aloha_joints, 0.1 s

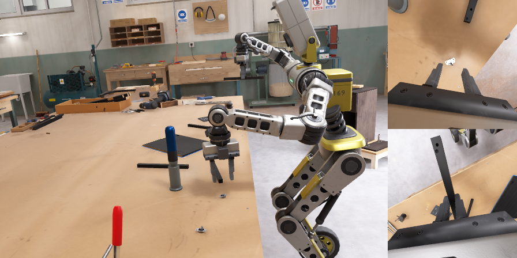R joints 153 78 -121 110 -68 115 -134, 320 -385 283, 0 -1 -100, 22 97 -1, 14. L joints 34 69 -18 82 -110 104 -77, 408 523 70, -1 -1 -100, -97 -25 1, 46. Torso joints 305. Base. Camera 333 1563 521, 14 -96 -26, -99 -13 -8
[0.595, 1.205, -0.320, 1.423, -1.918, 1.819, -1.337, 0.42, 2.670, 1.363, -2.109, 1.916, -1.179, 2.010, -2.336, 0.12, 0.305, 0.000, 0.000, 0.000]

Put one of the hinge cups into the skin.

[0.601, 1.201, -0.324, 1.417, -1.928, 1.816, -1.329, 0.42, 2.670, 1.363, -2.109, 1.916, -1.179, 2.010, -2.336, 0.00, 0.305, 0.000, 0.000, 0.000]
